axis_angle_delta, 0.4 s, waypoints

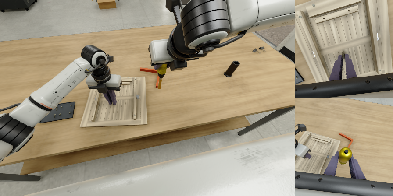R 474 -141 247, 60 0 -80, 0 -100 0, 32. L 502 85 33, -2 0 -100, -28 -96 0, 10. Base. Head -12 55. Camera 141 -15 540, 56 -12 -82, -21 -98 0

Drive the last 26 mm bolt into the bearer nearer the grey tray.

right position: 0.0 0.0 0.1; rotation: 0.08 -0.99 0.10 0.1; gripper: 0.0
left position: -0.2 0.0 -1.1; rotation: -0.17 -0.98 -0.14 0.1; gripper: 0.6
